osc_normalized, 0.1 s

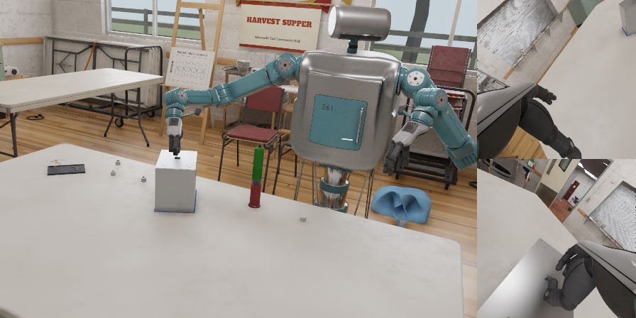R 491 -483 940, 4 10 -99, 91 41 8, 11, tips 17 29 107, 18 65 108, 7 44 74. L 434 260 1047, -1 0 -100, -94 35 1, 96, tips 15 12 123, 21 -106 124, 4 -106 125. Base. Camera 1738 334 1459, -86 -39 -33, -44 90 7

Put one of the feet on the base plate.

[0.000, 0.000, 0.053, 0.000, 0.000, 0.000, 0.79, 0.000, 0.000, 0.000, 0.000, 0.000, 0.000, 0.000, 0.000, 0.000, 0.000, 0.000, 0.000, 0.000, 0.000, 0.000, -1.00, 0.000, 0.000, 0.000, 0.000, 0.000, 0.000, 0.000, 0.000, 0.000, 0.000, 0.000, 0.000]
